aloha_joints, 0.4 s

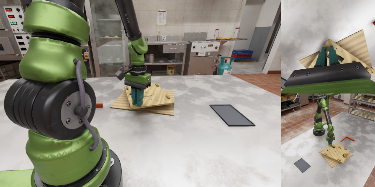R joints 23 20 1 123 -12 46 -1, 305 -121 49, -4 3 -100, 55 83 0, 13. Camera -174 -122 314, 90 -2 -43, -3 -100 -1
[0.407, 0.345, 0.021, 2.154, -0.201, 0.804, -0.019, 0.14]

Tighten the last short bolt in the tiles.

[0.448, 0.346, 0.073, 2.152, -0.253, 0.807, -0.273, 0.17]
